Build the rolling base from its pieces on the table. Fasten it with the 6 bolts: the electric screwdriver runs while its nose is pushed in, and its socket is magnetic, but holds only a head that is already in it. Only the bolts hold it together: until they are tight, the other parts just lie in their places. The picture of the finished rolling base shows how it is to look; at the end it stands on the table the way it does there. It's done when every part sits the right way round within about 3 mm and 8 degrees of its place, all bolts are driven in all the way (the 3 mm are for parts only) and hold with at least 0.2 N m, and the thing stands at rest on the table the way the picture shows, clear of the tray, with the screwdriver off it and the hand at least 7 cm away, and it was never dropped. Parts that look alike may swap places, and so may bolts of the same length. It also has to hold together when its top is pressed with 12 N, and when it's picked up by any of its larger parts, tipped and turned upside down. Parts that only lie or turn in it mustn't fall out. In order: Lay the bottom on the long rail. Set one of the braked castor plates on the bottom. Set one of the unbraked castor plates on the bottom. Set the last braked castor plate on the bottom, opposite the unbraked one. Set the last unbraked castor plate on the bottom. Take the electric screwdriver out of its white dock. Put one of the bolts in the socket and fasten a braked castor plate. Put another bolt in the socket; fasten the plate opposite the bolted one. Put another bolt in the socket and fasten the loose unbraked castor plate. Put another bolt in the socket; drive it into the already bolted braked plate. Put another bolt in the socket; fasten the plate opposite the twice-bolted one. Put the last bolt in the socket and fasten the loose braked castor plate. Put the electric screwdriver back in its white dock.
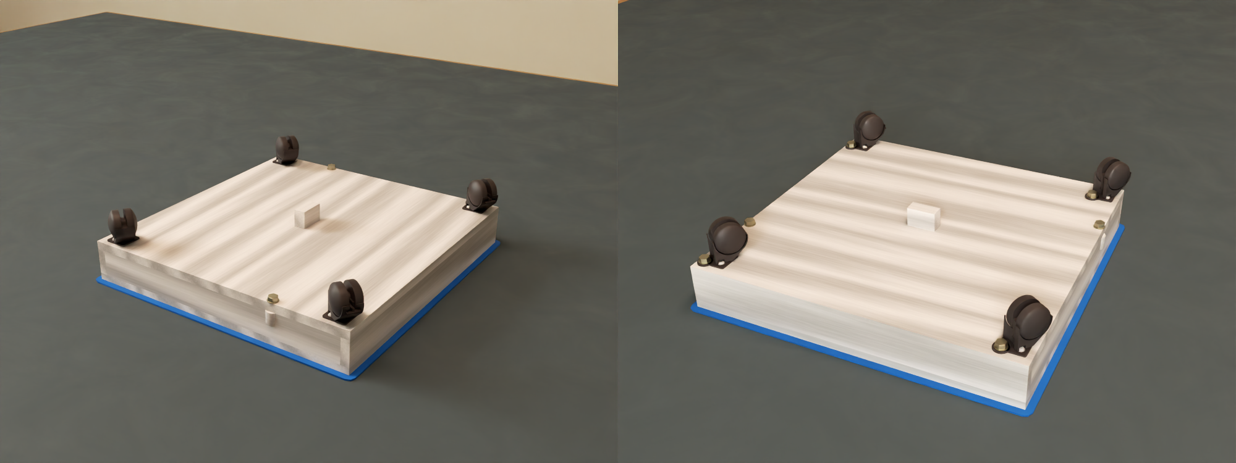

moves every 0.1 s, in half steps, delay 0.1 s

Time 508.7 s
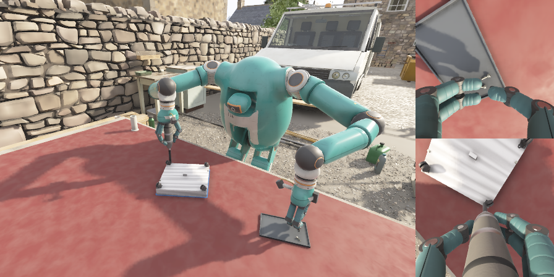C525 R461601458498600499413498450024t500479645i512521647m488520646e438562526 L577632373505600495570500571008t500513629i512488631m488488631e638563414

hold
R500508500
hold
hold
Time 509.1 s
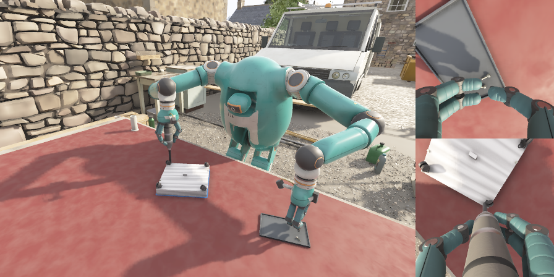C525 R461602458498600499413498450024t500479645i512521647m488520646e438562526 L577632373505600495570500571008t500513629i512488631m488488631e638563414

R499508501
hold
hold
hold
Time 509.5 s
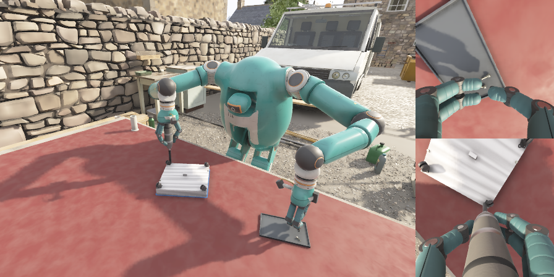C525 R461602458498600499413498450024t500479645i512521647m488520646e438562526 L577632373505600495570500571008t500513629i512488631m488488631e638563414

R499508501
hold
hold
R500508500
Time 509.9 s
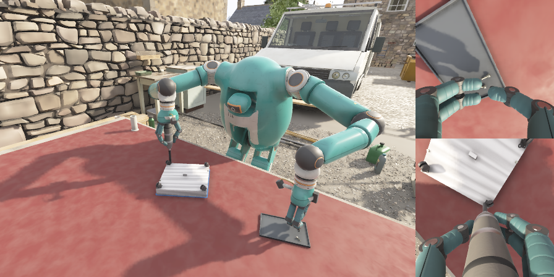C525 R461602458498600499413498450024t500479645i512521647m488520646e438563526 L577632373505600495570500571008t500513629i512488631m488488631e638563414

hold
R499508501i500480492
R499508501
hold
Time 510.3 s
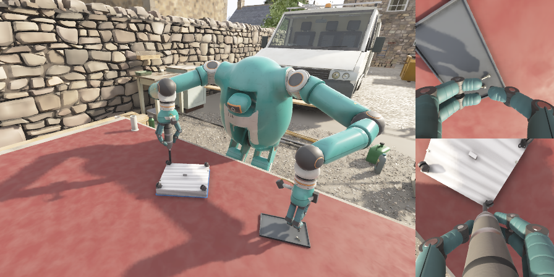C525 R461602458498600499413498450024t500479645i512521646m488520646e438563526 L577632373505600495570500571008t500513629i512488631m488488631e638563414

hold
hold
R499510501
hold
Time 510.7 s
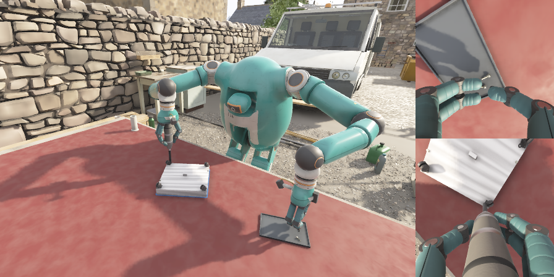C525 R461602458498600499413498450024t500479645i512521646m488520646e438563527 L577632373505600495570500571008t500513629i512488631m488488631e638563414

R499508501
hold
hold
hold
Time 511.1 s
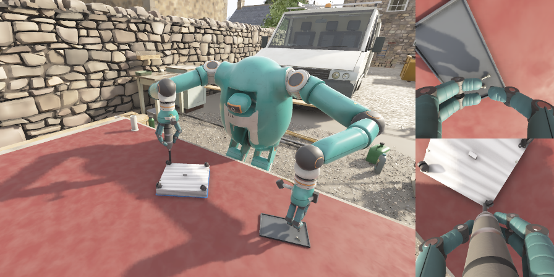C525 R461602458498600499413498450024t500479645i512521646m488520646e438563527 L577632373505600495570500571008t500513629i512488631m488488631e638563414

R500508500
hold
hold
R499508501
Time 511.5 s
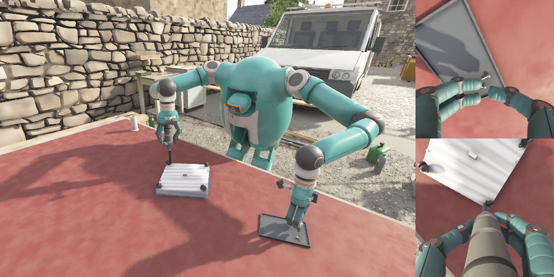C525 R461602458498600499413498450024t500479645i512521646m488520646e438563526 L577632373505600495570500571008t500513629i512488631m488488631e638563414

hold
hold
hold
R499510501
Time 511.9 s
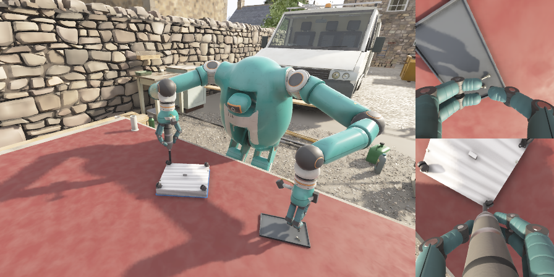C525 R461602458498600499414498450024t500479645i512521646m488520646e438563526 L577632373505600495570500571008t500513629i512488631m488488631e638563414

hold
R499508501
hold
hold
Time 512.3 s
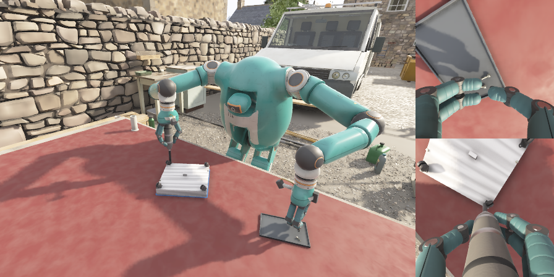C525 R461603458498600499413498450024t500479645i512521646m488520646e438563527 L577632373505600495570500571008t500513629i512488631m488488631e638563414

hold
hold
hold
hold
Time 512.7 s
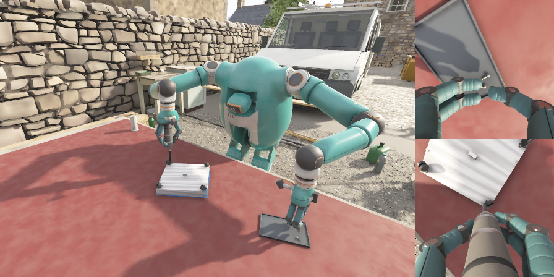C525 R461603458498600499413498450024t500479645i512521646m488520646e438563527 L577632373505600495570500571008t500513629i512488631m488488631e638563414

hold
hold
hold
R499506501501504501500
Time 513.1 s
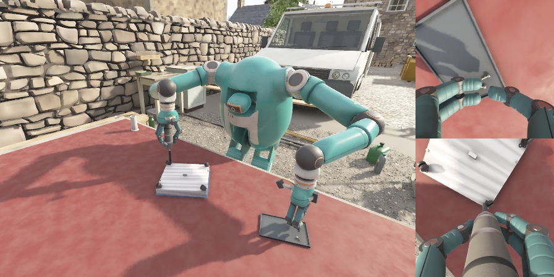C525 R461603458498600499413498450024t500479645i512521646m488520646e438563527 L577632373505600495570500571008t500513629i512488631m488488631e638563414

R499502501501510501500e496492501
R499500501500512500500e494484503
R500500503501512499500
R501498501500504500500e496482501
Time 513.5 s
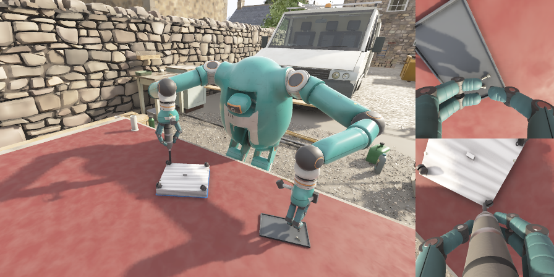C525 R461602458498600499410498457024t500479645i512521646m488520646e437561527 L577632373505600495570500571008t500513629i512488631m488488631e638563414

R500498500501496501500
R499494501501494501500e494478500
R499492501
R499490501e496482501
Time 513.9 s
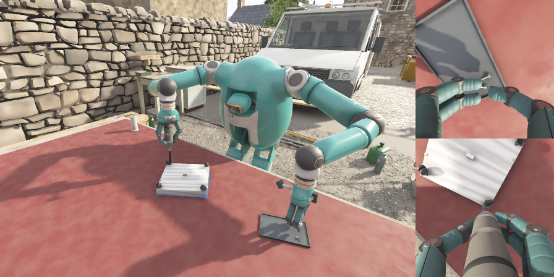C525 R461601458498600499411498455024t500479645i512521647m488520646e436557527 L577632373505600495570500571008t500513629i512488631m488488631e638563414

R500488500
R500488500
R500490500501500499500e497484500
R500492500
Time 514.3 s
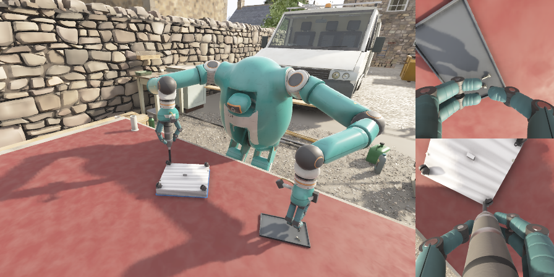C525 R461599458498600500411498455024t500479645i512521647m488520646e436554527 L577632373505600495570500571008t500513629i512488631m488488631e638563414

hold
hold
hold
hold
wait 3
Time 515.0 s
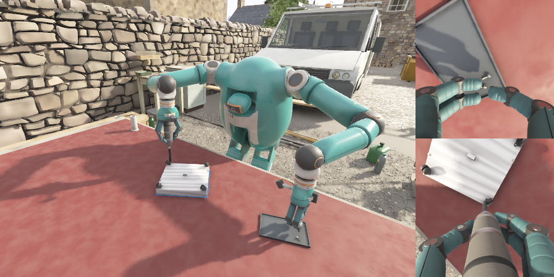C525 R461599458498600500411498455024t500479645i512521647m488520646e435553527 L577632373505600495570500571008t500513629i512488631m488488631e638563414

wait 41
L500502500
L500510500500502500500
L500518500500504500500
L499520501500504500500
L497520500500504500500
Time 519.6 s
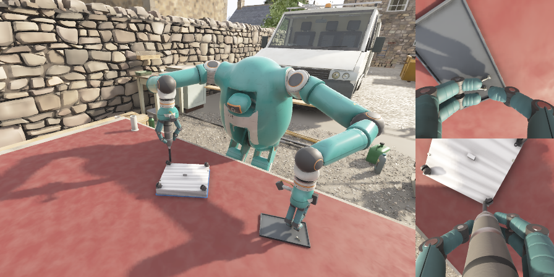C525 R461599458498600500411498455024t500479645i512521647m488520646e436554527 L577635373505600495571500570008t500513629i512488631m488488631e637564414

L499518499
L500514500
L501508501
L501506501
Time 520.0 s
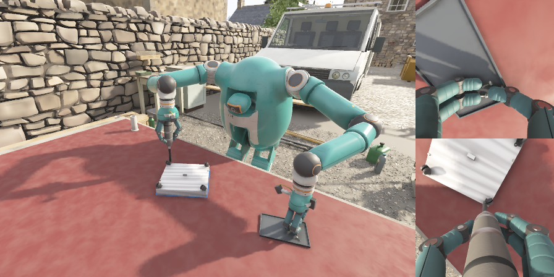C525 R461599458498600500411498455024t500479645i512521647m488520646e436553527 L577638373505600495572500569008t500513629i512488631m488488630e637566414

hold
Lt500495500i500505500m500504501
L501502501
hold
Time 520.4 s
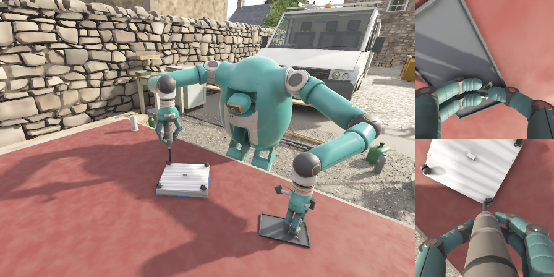C525 R461599458498600500411498455024t500479645i512521647m488520646e436554527 L577638373505600495572500569002t500510629i512491630m488491629e637566414

Lt500496500i500505500m500504501
Lt500497500m500503501
Lt500499499i500501499m500500501
Lt500495497i500504498m500503499
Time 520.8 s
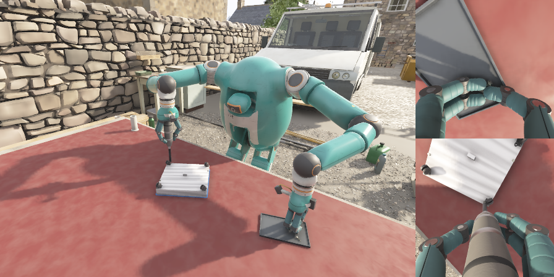C525 R461599458498600500411498455024t500479645i512521647m488520646e436554527 L577638373505600495572500569000t500506629i512495630m488495629e637566414

Lt500491494i500507496m500506497
Lt500490494i500508496m500507497
Lt500494496i500506497m500505498
Lt500496498i500504499m500502500
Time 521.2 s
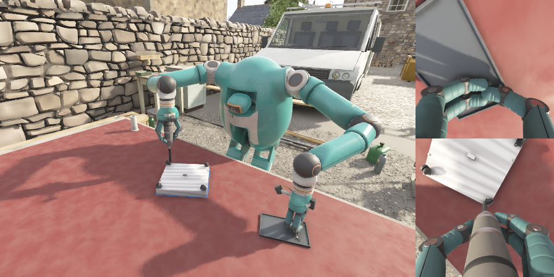C525 R461599458498600500411498455024t500479645i512521647m488520646e436554527 L577638373505600495572500569000t500504628i512496629m488497628e637566414

Lt500499500i500502500m500499501e499474493
L500498500
L501494499t500499499
L500486500
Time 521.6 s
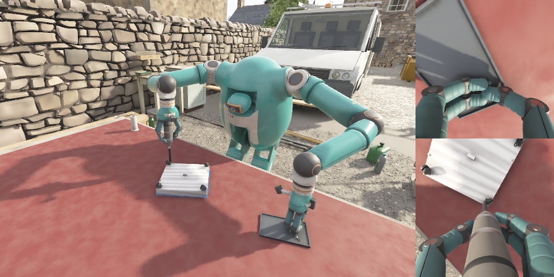C525 R461599458498600500411498455024t500479645i512521647m488520646e436553527 L577638373505600495572499569000t500505629i512496630m488496630e637562413

L501472499
L500472500
L500476500
L500486500
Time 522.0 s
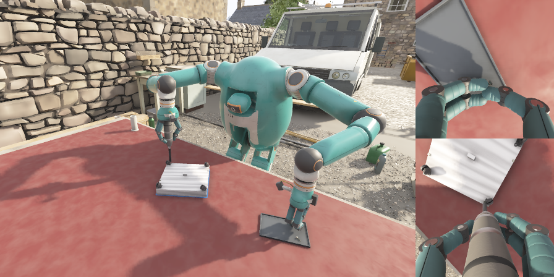C525 R461599458498600500411498455024t500479645i512521647m488520646e436553527 L577633373505600495572500569000t500505629i512496630m488496630e638560413

hold
L500500500
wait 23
R501494499 L499500501
R510478496500494500500 L496498507500496506500
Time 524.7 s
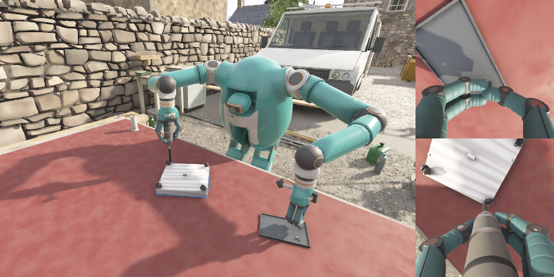C525 R461599458498600500411498455024t500479645i512521647m488520646e436553527 L577632373505600495572500569000t500505629i512496630m488496630e637559413

R526464492500486500500e502466484 L491494514501490513500
R554462481499470501500e511458465 L483492525504480521500
R580468473500456500500 L472492541507470530500
R592472469500450500500e529470438 L467490552512462538500
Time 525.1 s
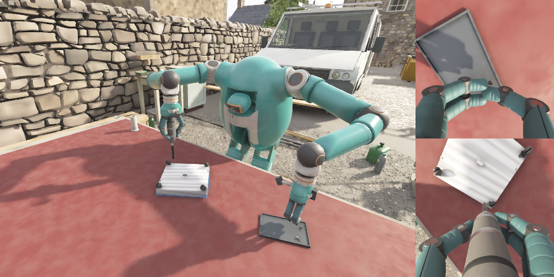C525 R469593455498600499419498441024t500479645i512521647m488520646e438547519 L573631377494600497564507577000t500505629i512496630m488496630e643558415

R593470466500448500500e534460437 L462486559518458544500
R591468468500448500500 L459486562522456546500t500498499i500502499m500501500
R588470470500450500500 L458486563525456546500
R587470472500450500500 L455486563529458544500
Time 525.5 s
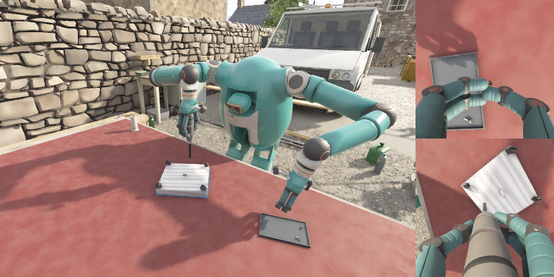C525 R489587448498600499448498415024t500479645i512521647m488520646e447541505 L564628390463593503534511594000t500505629i512496630m488496630e653557421

R590470472499450499500 L456486564533460546500t500497498i500503499m500502499
R591470470499450499500e556460446 L458488563536462546500
R592470469500448500500e560450447 L458490566540464545500
R590470469499450501500 L456490564543468542500t500496498i500503498m500502499
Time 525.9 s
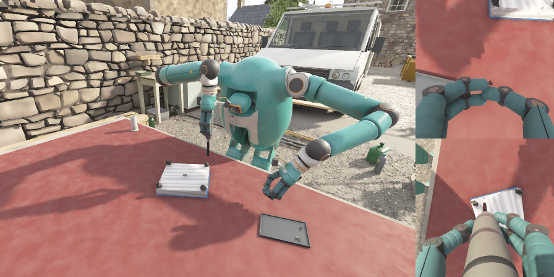C525 R511580440499600498489498401024t500479645i512521647m488520646e459534493 L553624406430571509500488599000t500505629i512497630m488496630e660562428

R581478475499456501500 L455492563545472540500m500503499
R553494483497470500500 L455488563546476542500t500496497i500504498
R524510491499486499500 L455490566550478540500
R506510497 L455490563552482539500
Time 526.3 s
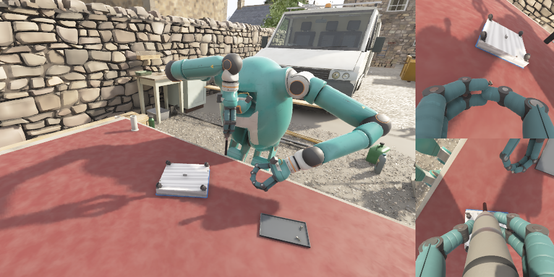C525 R523578436499600497511497401024t500479645i512521647m488520646e469533487 L544622418412546513491457590000t500505629i512497630m488497630e663579439

R500502500 L454488561553486541500
R499500501500500500500 L456490561552492539500t500496497m500503498
L455490560549496536500t500495497
L455492546536498526500
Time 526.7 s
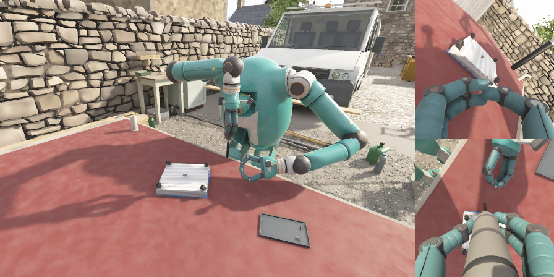C525 R524579436499600497512497401024t500479645i512521647m488520646e469533487 L534618432402513516501424566000t500505629i512497630m488497630e656601456

L457496530524500516500
L467500515510500507500
L477500508
L489500503i500504497m500504498
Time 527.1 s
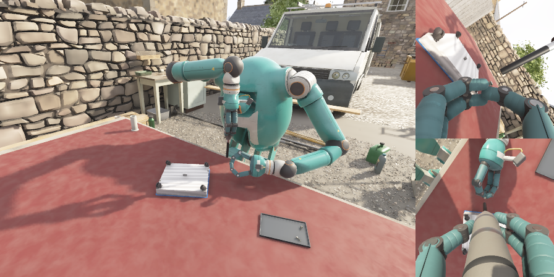C525 R523580436499600497512497401024t500479645i512521647m488520646e468533487 L525617438401500517509416553000t500504629i512497630m488497630e650608460

hold
hold
Lm500503498
hold
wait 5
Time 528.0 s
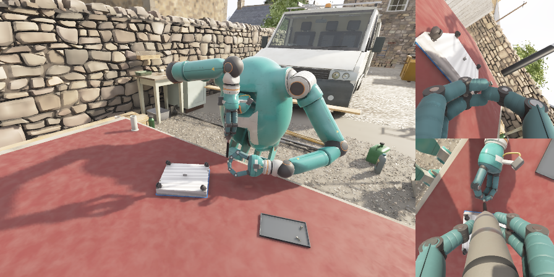C525 R523580436499600497512497401024t500479645i512521647m488520646e468533487 L525617438401500517509416554000t500504629i512497630m488497629e650608459

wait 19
R504506501500506500500
R510516502500514500500
R510520502500518500500
R504516501500518500500
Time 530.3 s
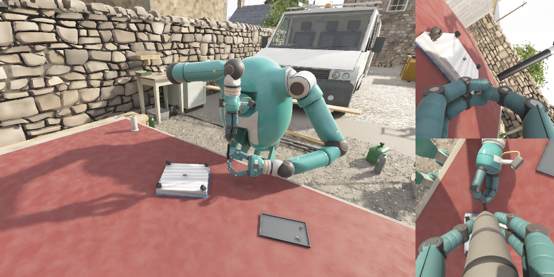C525 R525583437499600497504497400024t500479645i512521647m488520646e469535486 L525617438401500517509416554000t500504629i512497630m488497629e650608459

R501510501500518500500 L500498500
R501504501500518500500
R501502501500518500500
R500502503500518500500
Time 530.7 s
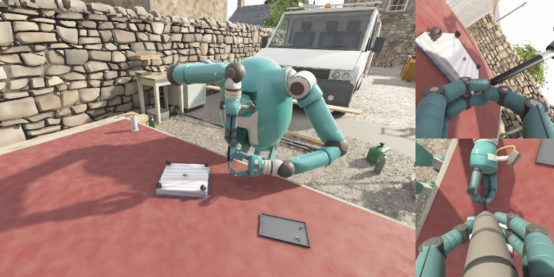C525 R525584437498600498490497401024t500479645i512521647m488520646e469536486 L525617438401500517509416554000t500504629i512497630m488497630e650608459

R500500503500518500500
R499498501500520500500
R499498499500520500500
R500498497501522499500
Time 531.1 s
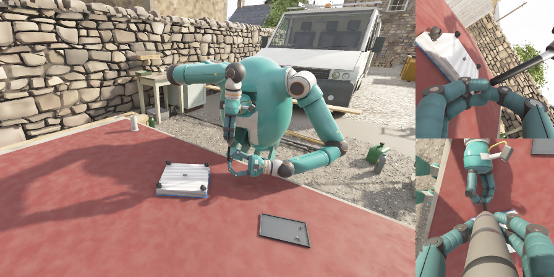C525 R525584437498600497474497404024t500479645i512521647m488520646e469536486 L525617438401500517509416554000t500504629i512496630m488497630e650608459

R501498499501524499500
R503500500500524500500
R503500500500522500500
R504498501500522500500
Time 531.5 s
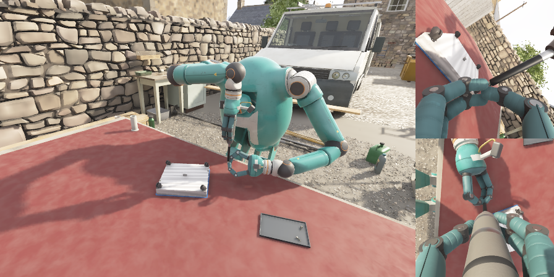C525 R525584437498600498457498410024t500479645i512521647m488520646e470536486 L525617438401500517509416554000t500504629i512496630m488497630e650608459

R503498503500520500500
R500498503500514500500
R499498501500502500500
R499498501500486500500
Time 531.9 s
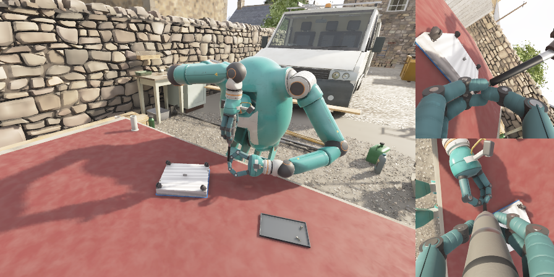C525 R525584437498600498451497413024t500479645i512521647m488520646e470536486 L525617438401500517509416554000t500504629i512497630m488497630e650608459

R499500499500476500500
R499500499501470499500
R499498499501468499500
R500498500500468500500
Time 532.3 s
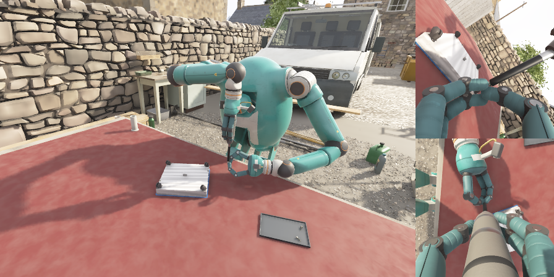C525 R525584437498600498470498405024t500479645i512521647m488520646e470536486 L525617438401500517509416554000t500504629i512497630m488497630e650608459

R500498500500468500500
R500500500500466500500
R500500500500468500500
R499498501500468500500
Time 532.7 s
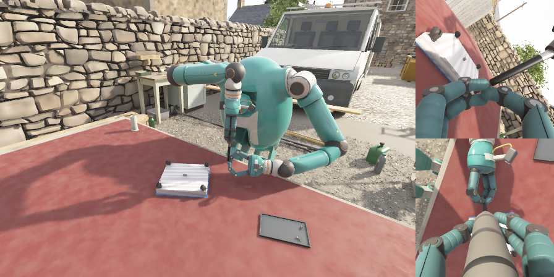C525 R525584437499600497497497400024t500479645i512521647m488520646e469537486 L525617438401500517509416554000t500504629i512497630m488497630e650608459

R499498501500468500500
R499500501500468500500i500479491
R499500499500468500500
R499498499500468500500
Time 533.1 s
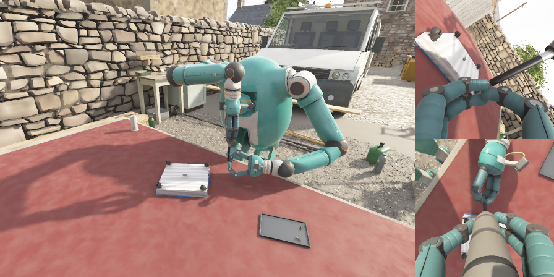C525 R525584437499600497518497402024t500479645i512521646m488520646e469537486 L525617438401500517509416554000t500504629i512497630m488497630e650608459

R499498499500468500500
R499498499500468500500
R500500497500468500500
R501500499500468500500
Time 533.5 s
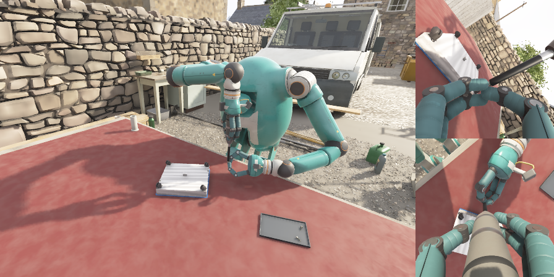C525 R525585436500600497544497410024t500479645i512521646m488520646e469537486 L525617438401500517509416554000t500504629i512497630m488497630e650608459

R500498500500468500500
R500496500500468500500
R500496500500468500500
R500498500500468500500
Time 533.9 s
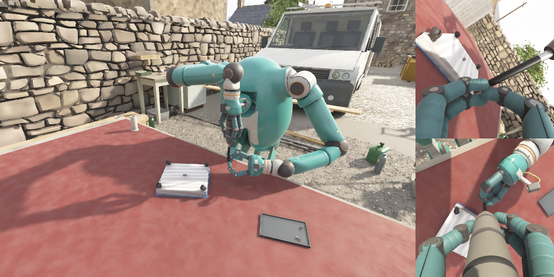C525 R525584436501600497564497424024t500479645i512521646m488520646e469538486 L525617438401500517509416554000t500504629i512497630m488497630e650608459

R500500500500484500500
R500500500500506500500
R500500500500522500500
R501500501500528500500
